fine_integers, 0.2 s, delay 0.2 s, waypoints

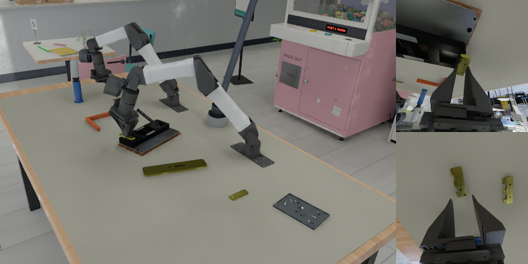R 261 -624 48, -14 0 -99, -6 100 1, 42. L 458 7 70, 15 -36 -92, 92 39 0, 19. Camera 965 1171 723, -52 -72 -45, -82 58 3
26113,-62361,4779,944,-30045,-37,4200,45846,655,6995,15385,23313,-3179,1872

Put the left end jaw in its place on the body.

26159,-62320,4859,961,-30050,-33,4198,45563,-821,6594,16056,22626,-3383,881
